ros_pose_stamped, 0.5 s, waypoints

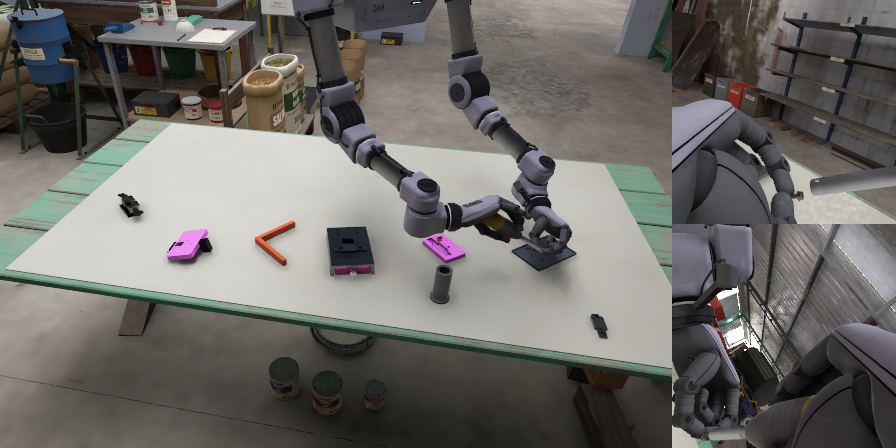R 540 1 171, 64 55 -54, -1 70 71, 25, tips 15 21 124, 22 63 125, 5 60 125, -11 55 122, -36 83 110. L 591 83 89, 36 -75 -56, -93 -23 -28, 0, tips 16 -41 108, 21 -52 109, 5 -45 64, -12 -42 57, -28 -39 52. Base. Camera 1059 -861 827, -67 47 -58, 56 83 1
right_pose: {position: {x: 0.5399, y: 0.0008, z: 0.1708}, orientation: {x: 0.128, y: 0.867, z: 0.363, w: 0.317}}
right_gripper: {position: 0.0252}
right_thumb: {thumb_x: 0.0152, thumb_y: 0.0213, thumb_z: 0.1242}
right_index: {index_x: 0.0218, index_y: 0.0626, index_z: 0.1254}
right_middle: {middle_x: 0.0050, middle_y: 0.0605, middle_z: 0.1252}
right_ring: {ring_x: -0.0115, ring_y: 0.0550, ring_z: 0.1219}
right_little: {little_x: -0.0357, little_y: 0.0834, little_z: 0.1099}
left_pose: {position: {x: 0.5914, y: 0.0833, z: 0.0895}, orientation: {x: 0.656, y: -0.592, z: 0.433, w: 0.179}}
left_gripper: {position: 0.0000}
left_thumb: {thumb_x: 0.0159, thumb_y: -0.0409, thumb_z: 0.1079}
left_index: {index_x: 0.0213, index_y: -0.0516, index_z: 0.1093}
left_middle: {middle_x: 0.0050, middle_y: -0.0445, middle_z: 0.0644}
left_ring: {ring_x: -0.0117, ring_y: -0.0418, ring_z: 0.0572}
left_little: {little_x: -0.0275, little_y: -0.0393, little_z: 0.0522}
base: {forward: 0.0000, left: 0.0000, turn_left: 0.000}

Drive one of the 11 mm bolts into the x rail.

right_pose: {position: {x: 0.5400, y: 0.0006, z: 0.1715}, orientation: {x: 0.127, y: 0.867, z: 0.362, w: 0.317}}
right_gripper: {position: 0.0106}
right_thumb: {thumb_x: 0.0193, thumb_y: 0.0612, thumb_z: 0.1092}
right_index: {index_x: 0.0199, index_y: 0.0370, index_z: 0.1137}
right_middle: {middle_x: 0.0050, middle_y: 0.0471, middle_z: 0.1185}
right_ring: {ring_x: -0.0116, ring_y: 0.0555, ring_z: 0.1219}
right_little: {little_x: -0.0359, little_y: 0.0834, little_z: 0.1099}
left_pose: {position: {x: 0.5916, y: 0.0833, z: 0.0896}, orientation: {x: 0.656, y: -0.592, z: 0.433, w: 0.179}}
left_thumb: {thumb_x: 0.0172, thumb_y: -0.0439, thumb_z: 0.1067}
left_index: {index_x: 0.0213, index_y: -0.0476, index_z: 0.1066}
left_ring: {ring_x: -0.0115, ring_y: -0.0412, ring_z: 0.0579}
left_little: {little_x: -0.0271, little_y: -0.0386, little_z: 0.0529}
base: {forward: 0.0001, left: 0.0002, turn_left: 0.000}
